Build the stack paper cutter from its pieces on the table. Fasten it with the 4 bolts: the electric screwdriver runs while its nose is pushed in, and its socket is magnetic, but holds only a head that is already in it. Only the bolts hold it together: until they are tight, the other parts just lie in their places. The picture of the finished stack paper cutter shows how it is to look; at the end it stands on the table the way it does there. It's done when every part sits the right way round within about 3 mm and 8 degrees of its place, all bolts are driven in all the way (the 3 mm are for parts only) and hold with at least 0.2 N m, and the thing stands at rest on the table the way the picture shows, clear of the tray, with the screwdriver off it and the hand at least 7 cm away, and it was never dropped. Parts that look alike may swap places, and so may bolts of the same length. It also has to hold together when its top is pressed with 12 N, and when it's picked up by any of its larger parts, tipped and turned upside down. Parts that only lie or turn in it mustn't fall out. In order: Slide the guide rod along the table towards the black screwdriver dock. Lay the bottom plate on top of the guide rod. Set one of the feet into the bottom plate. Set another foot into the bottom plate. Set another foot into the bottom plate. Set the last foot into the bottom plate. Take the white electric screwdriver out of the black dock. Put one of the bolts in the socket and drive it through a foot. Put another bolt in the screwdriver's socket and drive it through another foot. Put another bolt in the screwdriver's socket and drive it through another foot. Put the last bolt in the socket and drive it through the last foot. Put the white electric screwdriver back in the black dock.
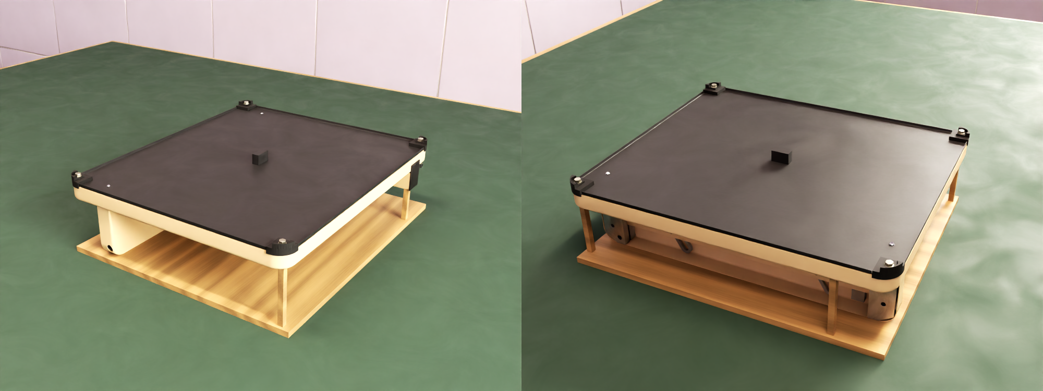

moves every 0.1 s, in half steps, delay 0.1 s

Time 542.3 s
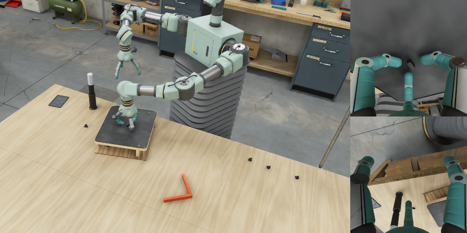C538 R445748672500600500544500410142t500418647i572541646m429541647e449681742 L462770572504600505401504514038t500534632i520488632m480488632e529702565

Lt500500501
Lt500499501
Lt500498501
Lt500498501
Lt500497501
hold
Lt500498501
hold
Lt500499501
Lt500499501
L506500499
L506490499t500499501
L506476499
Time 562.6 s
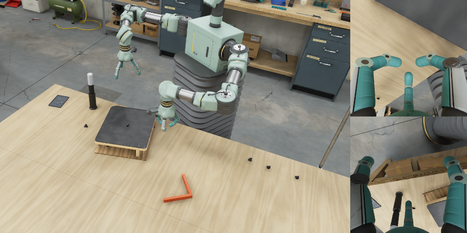C538 R445748672500600500544500410142t500418647i572541646m429541647e449681742 L515762560503600503431500572032t500524633i521488632m479488632e578696532

L644516473501548502500
L644518473501548502500
L648520476503548501500
L649518475501550502500
L651516474501550502500
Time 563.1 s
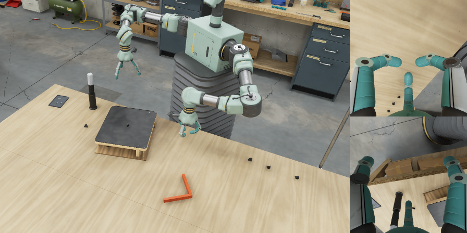C538 R445748672500600500544500410142t500418647i572541646m429541647e449681742 L543766555503600502458499591032t500524633i521488632m479487632e606693530

L651514470501550502500
L652516472501548502500
L652518472500548500500
L649520471500548500500
L649520469498550501500
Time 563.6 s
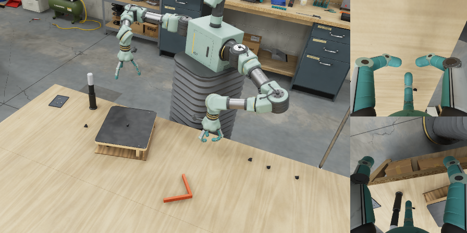C538 R445748672500600500544500410142t500418647i572541646m429541647e449681742 L571769550502600502488499599032t500524633i521488632m479487632e636689537

L647518470499550503500
L646518472499550503500
L645516475498550501500
L645516475498550501500
L644518473498550501500
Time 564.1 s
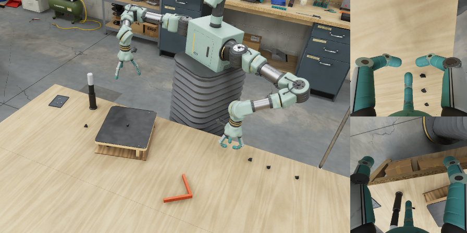C538 R445748672500600500544500410142t500418647i572541646m429541647e449681742 L598773544501600501521499598032t500524633i521488632m479487632e660682552

L640520473498548501500e575464578
L622526479498546501500
L598530483498540501500
R501498502 L567536489500530500500
L543534493500518500500
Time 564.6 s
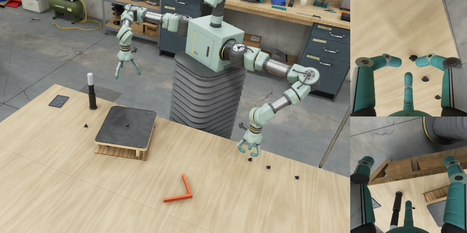C538 R445748672500600500544500410142t500418647i572541646m429541647e449681742 L620778540500600500547500588032t500524633i521488632m479487632e671676563

L521522497500510500500
L509512500
hold
hold
hold
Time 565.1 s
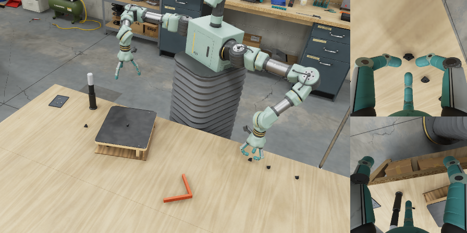C538 R445748672500600500544500410142t500418647i572541646m429541647e449681742 L623782539500600500551500586032t500524633i521488632m479487632e670677563

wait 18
L503504501
L503516501
L503530501
L501540502
L502538504
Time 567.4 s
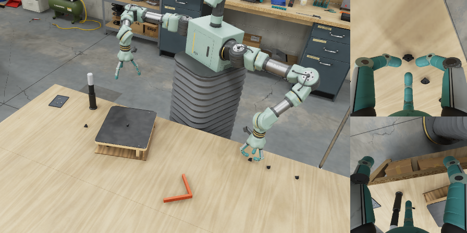C538 R445748672500600500544500410142t500418647i572541646m429541647e449681742 L623785539500600500551500586032t500524633i521488632m479487632e669678561

L502534504
L502522504
L502512504
hold
Lt500498500i499501500m501501500
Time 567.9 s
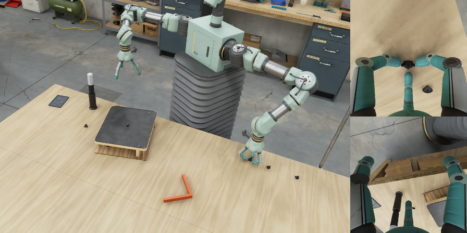C538 R445748672500600500544500410142t500418647i572541646m429541647e449681742 L623790539500600500551500586032t500524633i521488632m479487632e667679558

Lt500495500i496502500m504503500
hold
Lt500496500i496502500m504502500
Lt500497500i496503500m504502500
Lt500497500i496503500m504502500
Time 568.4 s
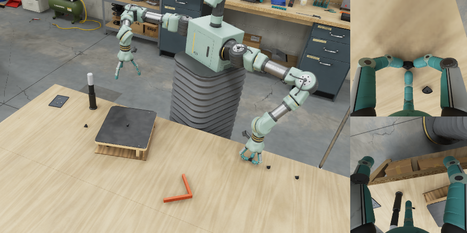C538 R445748672500600500544500410142t500418647i572541646m429541647e449681742 L623790540500600500551500586022t500519633i517490632m483490632e667679558

Lt500496500i496503500m504502500
Lt500496500i496502500m504503500
Lt500500499i498501499m502501499
Lt500498497i496502496m505503496
Lt500496496i493504494m508505494
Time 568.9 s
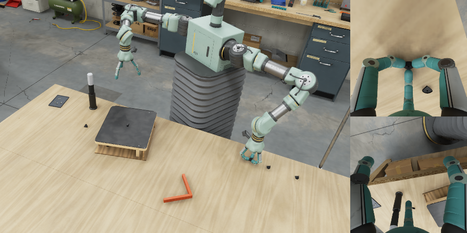C538 R445748672500600500544500410142t500418647i572541646m429541647e449681742 L623790540500600500551500586017t500516633i514492633m485491634e667679558

hold
Li493503496
hold
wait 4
Lt500496498
hold
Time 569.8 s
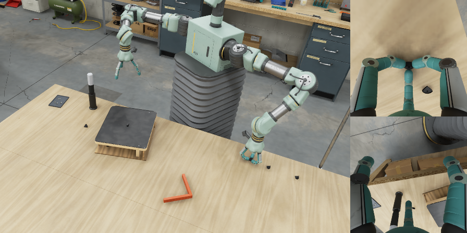C538 R445748672500600500544500410142t500418647i572541646m429541647e449681742 L623790540500600500551500586017t500517632i514493632m485491633e667679558

Lm508504494
L500492500
L499484498
L501470497
L501458497e518492520
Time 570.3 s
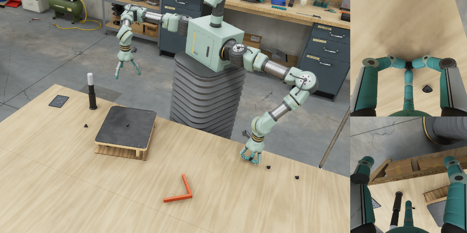C538 R445748672500600500544500410142t500418647i572541646m429541647e449681742 L623789539500600500551500586017t500517632i514493632m485491633e667679559

L500454500m508505494
L498456501i493502496
L501468502
hold
L501488502
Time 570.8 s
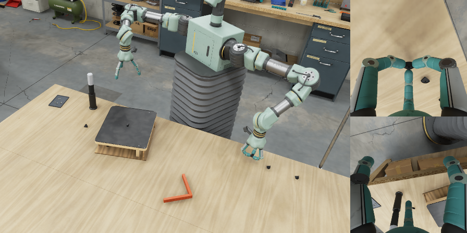C538 R445748672500600500544500410142t500418647i572541646m429541647e449681742 L623782539500600500551500586017t500517632i514492632m485492633e670677563

L501494502
hold
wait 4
Lm509504493
hold
hold
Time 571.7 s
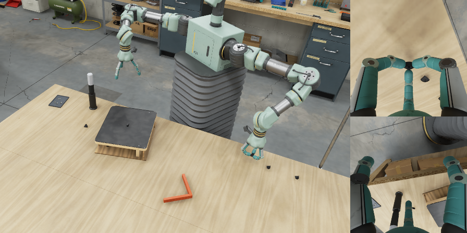C538 R445748672500600500544500410142t500418647i572541646m429541647e449681742 L623782539500600500551500586017t500517632i514492632m485491633e671677563

hold
hold
hold
hold
hold
hold
hold
hold
hold
Lm509505493
Lt500497498
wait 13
Li493501497
hold
hold
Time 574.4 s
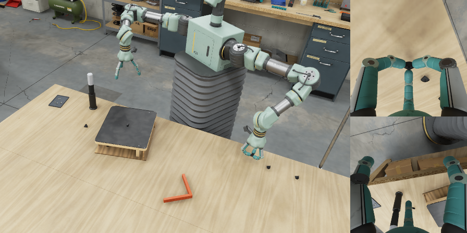C538 R445748672500600500544500410142t500418647i572541646m429541647e449681742 L623782539500600500551500586017t500517632i514492632m485492632e671677563

hold
hold
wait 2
Lt500497499
hold
hold
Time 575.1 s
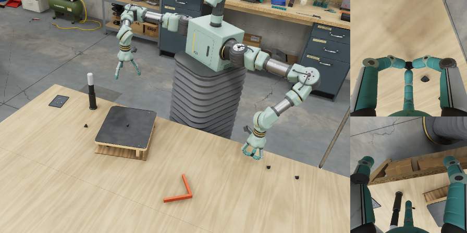C538 R445748672500600500544500410142t500418647i572541646m429541647e449681742 L623782539500600500551500586017t500517632i514492632m485492632e671677563

hold
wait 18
Lm510504493
hold
hold
hold
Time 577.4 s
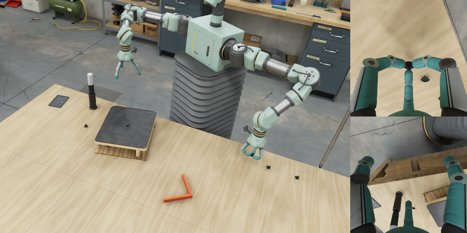C538 R445748672500600500544500410142t500418647i572541646m429541647e449681742 L623782539500600500551500586017t500517632i514492632m485491632e671677563

Rt500501500i499500500m501500500 Li493502496
R502494499497494499500t500503501i496498502m504498502 L495488504
R506488493494484496500t500509503i488494504m511494504 L486474509503500503500
R509480485488466492500t500516504i479488506m520488506 L469462519507500506500
R514476478480450490500t500524505i469482505m531482505 L445456530514498511500
R518476472473434488500t500517502i477487502m523487502 L422454540520498515500
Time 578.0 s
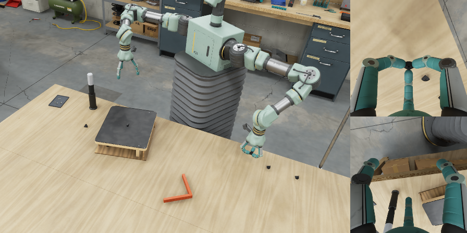C538 R446746670503600495555494417109t500434651i552530652m447530652e449680742 L619777541498600503551499586017t500517632i514492632m485491632e671676563

R523480465466424489500t500516500i478487499m522487499 L399454549524496518500
R525484460463416491500t500506498i492496498m508496498 L386456553524496520500
R527486454459414492500t500512497i488493495m512493495 L379460558524496520500e464526459
R529488453456414496500t500516494i489494491m511493491e503510505 L376460561526496519500
R531488453451414498500t500493496i510505496m490505496 L378458565527496521500m509505493e454528453
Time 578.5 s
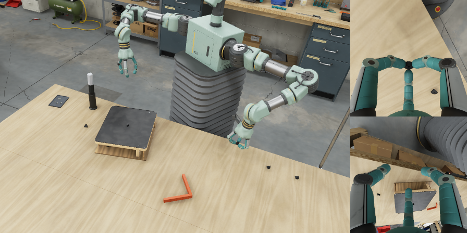C538 R451743661517596478588475459057t500455649i528516648m472516648e450682744 L598770551486597518549491587017t500517632i514492632m485491632e666679557

R533488452448416502500t500494498i514508499m486508499 L376454566527496521500
R535490451445418505500t500498499i510506500m490506500 L377454563527496521500
R535490451443420511500t500509499i498499499m502499499 L377454563527496521500
R533490452442422513500t500517498i485491497m515491497 L381454562527496521500
R531488453439424515500t500519496i478487494m522488494 L383456561527496521500
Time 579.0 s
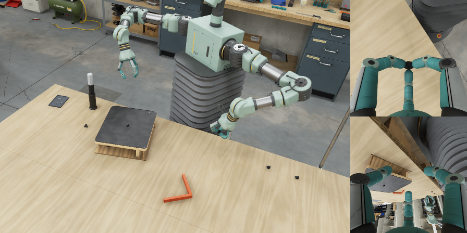C538 R458741651531586459595475519064t500458646i534520645m466519646e450686745 L574762563473590534549482586017t500517633i514492632m485492632e655683548

R531488453438426518500t500523494i473485488m527485488e499520494 L382456559527496521500
R531486453435430521500t500512496i486492492m514492492 L379456558527496521500
R532486450432432525500t500510495i489494490m511494490 L377454557528496518500
R532490450429436528500t500504496i497498494m503498494 L377458557528496518500
R532494450427438529500t500501496i504502497m496502497 L375458558528498518500
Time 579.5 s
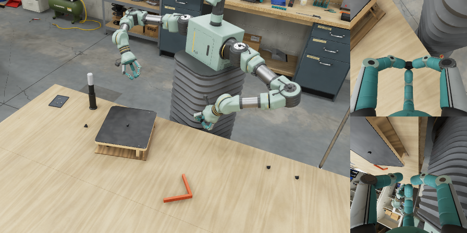C538 R464739642544570444576505565011t500481639i509505632m491506633e450690744 L551753573462579548549473583017t500517633i514492632m485492632e640686538

R532494450427442532500t500495495i511506500m489506500 L376460560527498521500e396524460
R531492448426446534500t500494495i512507501m488507501e498552481 L375458562527498521500
R531490448422450536500 L375458564527496521500
R531486448421454539500 L375458564528496518500
R531486448419458540500 L376458566528496518500
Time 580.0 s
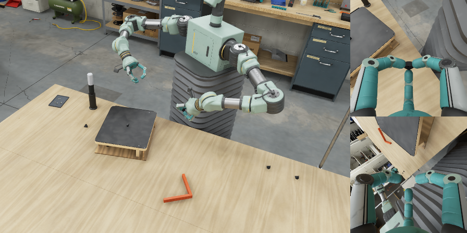C538 R470737631554550432543553573033t500476633i521512632m479512632e450700740 L526746585452564560552465578017t500517633i514492632m485492632e620691532

R529486449420462541500 L378460565528496518500
R531488448419466544500 L380462564529498520500
R532490450417470545500 L382462563529498520500
R532492450419474544500 L389464560528498518500
R533496452424480541500 L397466554525496517500
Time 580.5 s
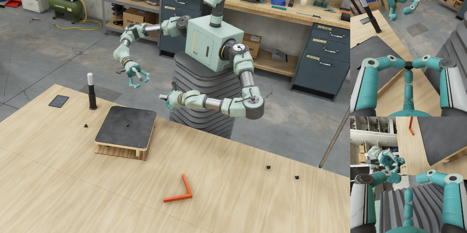C538 R476735621560528425509591541034t500475633i521512632m478513633e452714735 L503739597445546570555457572017t500517633i514492632m485492632e600699530

R533498456436486534500 L415470544520496515500e421538515
R534498460454492525500 L433476535516498510500
R528496470472496515500 L456482525510498507500
L476490515
hold
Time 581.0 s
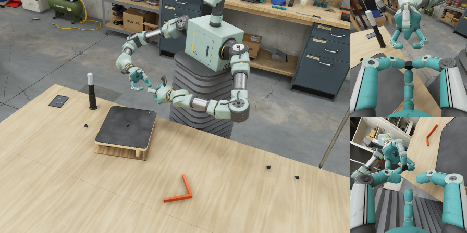C538 R481734614561514422492599512034t500475633i521512632m478513633e455724729 L490734603442535573557454568017t500517633i514492632m485492632e588704532

L497496503501500502500
R504498500
hold
hold
hold
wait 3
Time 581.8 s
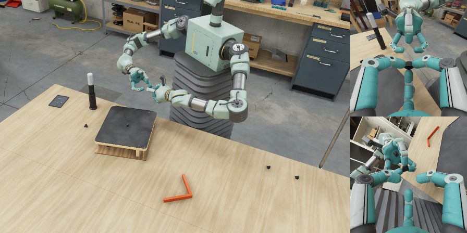C538 R482734613561514422491599511034t500475633i521512632m478513633e455724729 L489734604441535573558454568017t500517633i514492632m485492632e588705533

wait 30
R505496497
R514496487497500499500
R524496476494500496500
R532498463492500493500
R535498457490500493500
R537496456492500493500 Lm509504494
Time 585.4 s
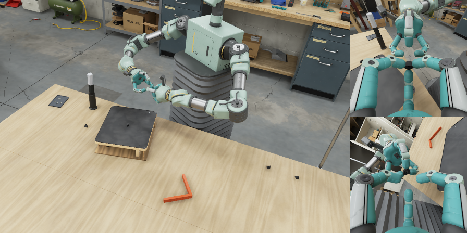C538 R485734609562510422494600508034t500475633i521512632m478513633e456728725 L489734604441535573558454568017t500517633i514492632m485492632e588705533

R534494460493502494500
R528492470
R520494477
R514494487498500501500
R508496494
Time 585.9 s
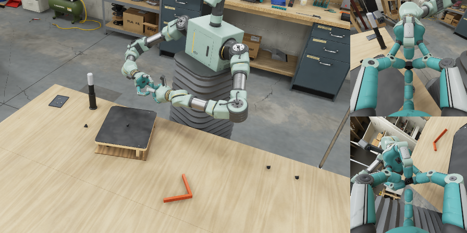C538 R490734603561506421497600505034t500475633i521512632m478513633e457731720 L489734603441535573558454568017t500517633i514492632m485492632e588705533

hold
Rt500506500i496498500m504497500
hold
Ri496498500m504498500
Rt500503500i496497500m504498500 Lt500497498
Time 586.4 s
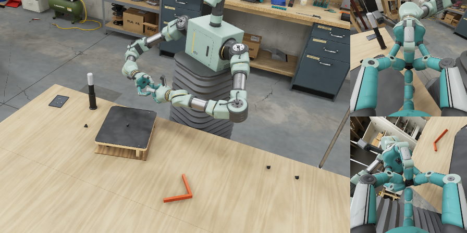C538 R490733602562506421496600504025t500481633i518511632m482510633e457731719 L489734603441535573558454568017t500517633i514492632m485492632e588705533

Rt500503500i496497500m504498500
Rt500503500i496498500m504498500
Rt500504500i496498500m504498500
Rt500504500i496498500m504498500
Rt500504500i501500500m504497500
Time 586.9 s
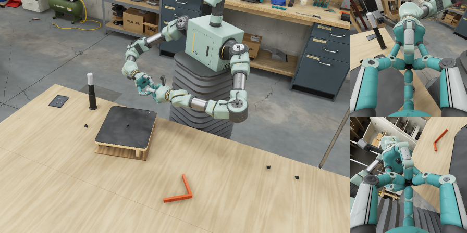C538 R490734602561506421496600504015t500486633i514508633m486508633e457731719 L489734603441535573558454568017t500517632i514492632m485492632e588705533

Rt500504500i501500500m500500499
Rt500500499i498499498m502499498
Rt500501498i494497497m504497497
Rt500503497i491495495m508495495
Rt500504497i491495495
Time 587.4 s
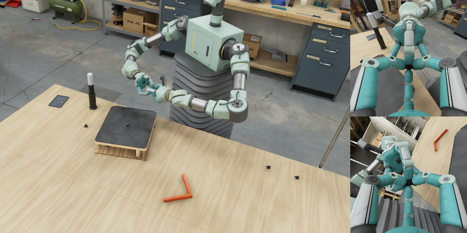C538 R490734602561506421496600504014t500487632i514508633m487507633e457731719 L489734603441535573558454568017t500517632i514492632m485492632e588705533

Rm509496495
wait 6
Ri491496494
Rm509496494
hold
hold
hold
Ri490497494
Li493501496
hold
hold
hold
hold
Rm509497494
hold
Rt500504498
hold
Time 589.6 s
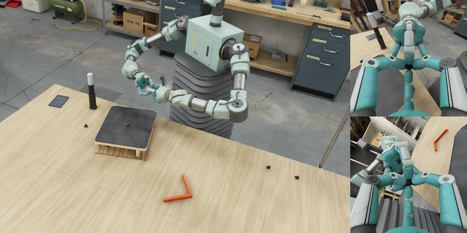C538 R490734602562506421496600504013t500487632i514508633m487508633e457731719 L489734603441535573558454568017t500517632i514492632m485492632e588704533

hold
hold
Rm510496494
hold
hold
hold
Rt500503498
hold
hold
hold
Rm510497494
hold
Ri490497494
hold
Rm509496494
Lm508504495
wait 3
Li494501497m507503496
Lt500499500i498500499m503501499
Ri489497494 Lt500501500i501500500m499500500
Lt500502500i502499500m498499500
Rm509495494 Lt500504500i503498500m497498500
Lt500505500i504497500m496497500
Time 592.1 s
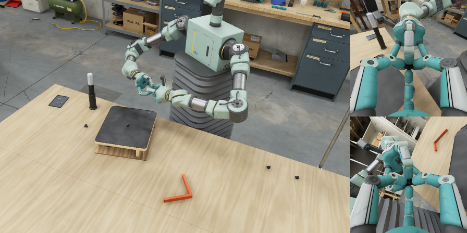C538 R490734602562506421496600504013t500487632i513509633m487508633e457731719 L489734603441535573558454568020t500519633i515492632m484491632e588705533

Lt500506500i506496500m495497500
Rt500503499i491496494m510496494 Lt500504500
Ri491495494
hold
R501498502m510497493 L503496501
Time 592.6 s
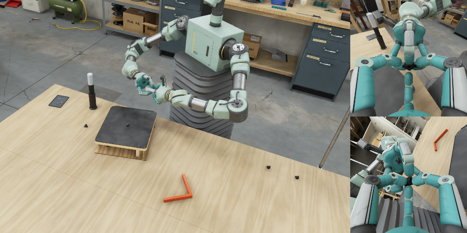C538 R490733602562506421496600504013t500487632i513509633m487507633e457731719 L489734603441535573558454568033t500525633i521488632m479488632e588705533

R494498511500500504500 L509492496
R488498521501502513500 L517488485
R486498526501502530500 L527484472494500496500
R488500526502504547500 L535484462490500492500
R491504519502502563500e458418515 L543484449483500486500
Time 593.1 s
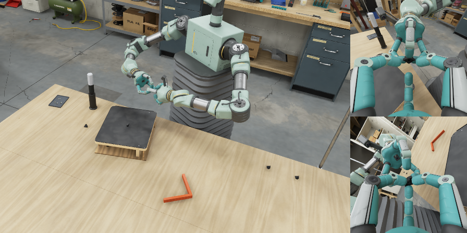C538 R488734605560513421484599505013t500487632i513508633m487508633e455727722 L492733600442537573557455569033t500525633i521488632m479488632e591702532

R495508513503500573500 L550490442476500480500
R500510509506496579500 L556498435471500476500
R504514505506494581500i491495493 L561506432466500474500
R509518500509490582500 L565512430465500472500
R512520497511486581500m509496494 L568514427463500473500
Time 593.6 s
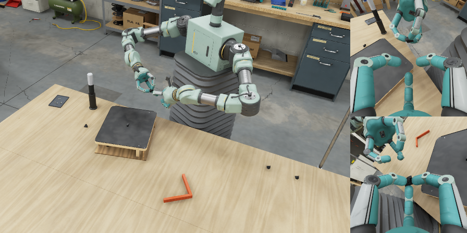C538 R488738607547543423439579507013t500487632i513508633m488508633e447709721 L503733588449557564551460576033t500525633i521488632m479488632e599690529

R515522493513482580500 L569516426462500471500e532440498
R514524491515478579500e478446424 L569518426462500471500
R516526491516476578500 L569516431464500470500e524448500
R516528491520472577500 L572518436464500470500
R516526491524470575500 L570516437464500470500
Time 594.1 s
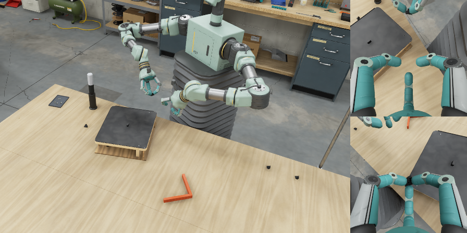C538 R490744606529569434408539501013t500487632i513508633m488508633e443698708 L516738574461579548544470585033t500525633i521488632m479488632e606680529

R515524489526468572500 L571518434462500471500
R517528490530464570500 L568522433462500471500
R516528492531462567500m508495494 L566522432462500471500
R516528492534460564500i491496494 L565520430462500471500
R515528493537458562500 L565520430464500470500
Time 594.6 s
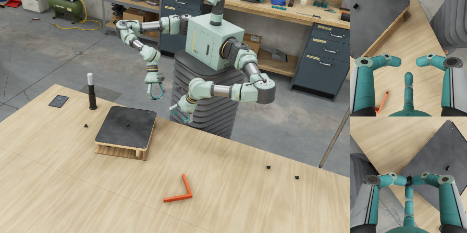C538 R493750604506588452402497481013t500487633i513508633m488508633e444684684 L529743560477593528540483590033t500525633i521488632m479488632e610675530

R512526492540458559500 L563518431464500470500
R510526493542458553500 L561516437465500472500e499474503
R509526496541462545500 L555512442469500477500
R510526498536466536500 L548510451473500479500
R508524498529474529500i492495494 L541508459479500483500
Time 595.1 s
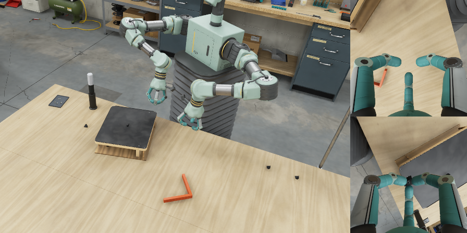C538 R494756603485596475416474452013t500487633i512508633m488508633e454671659 L541746547494600508538495592033t500525633i521488632m479488632e612671530

R507524497523480520500 L532506470483500486500
R505520497515486513500m508495494 L522504481
Rt500504498
L505498497
hold
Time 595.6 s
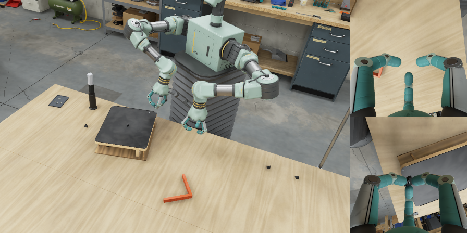C538 R495760602478596483424472442013t500487633i512508633m488508633e460670651 L545748542500600500538500593033t500525633i521488632m479488632e612670530

hold
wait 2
Rm507494494
Ri493495494
hold
Rt500504497
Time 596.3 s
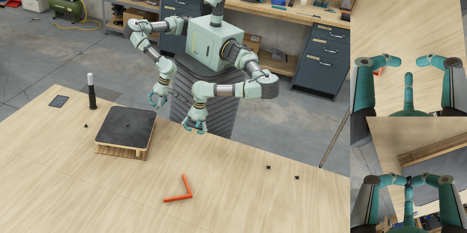C538 R495760602478596483424472442013t500487633i512508633m488507633e460670651 L545748542500600500538500593033t500525633i521488632m479488632e612670530

hold
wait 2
Ri494495495
hold
Ri494494495
hold
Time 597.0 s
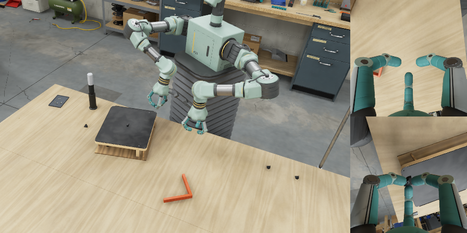C538 R495760602478596483424472442013t500486632i512508632m488507633e460670651 L545748542500600500538500593033t500525633i521488632m479488632e612670530

hold
Rm507495495
hold
hold
hold
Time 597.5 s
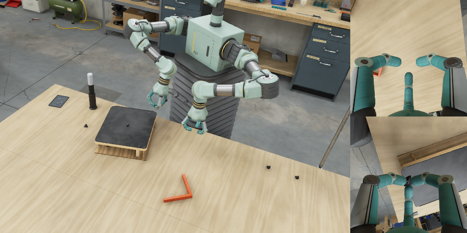C538 R495760602478596483424472442013t500486632i513507632m488507633e460670651 L545748542500600500538500593033t500525633i521488632m479488632e612670530

hold
hold
Rm506494495
hold
hold
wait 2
